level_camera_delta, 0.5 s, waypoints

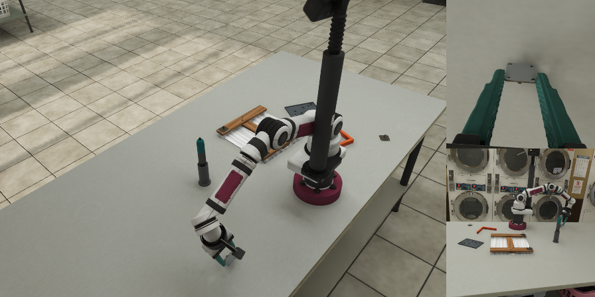R -31 930 654, 19 95 26, -69 32 -65, 37. Camera 975, -3 62 78, 100 5 0

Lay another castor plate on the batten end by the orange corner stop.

R503502498527532542496
